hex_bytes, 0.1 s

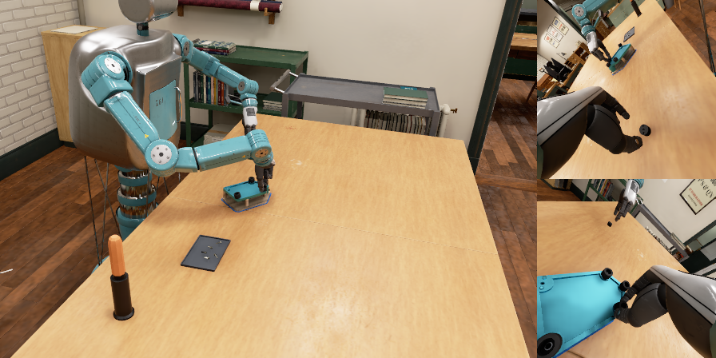R 15 723 1377, -1 100 1, 37 -1 93, 4, tips 15 32 124, 16 59 125, 6 45 63. L -50 724 1767, 0 100 0, -26 0 97, 25, tips 15 -20 125, 15 -74 126, 7 -44 74. Base. Camera 783, 2 45 89, 100 -4 0

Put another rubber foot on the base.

800800800800800800ECA800800800800800800800800800800800800800800800BF0800800800800800800800800800800800800
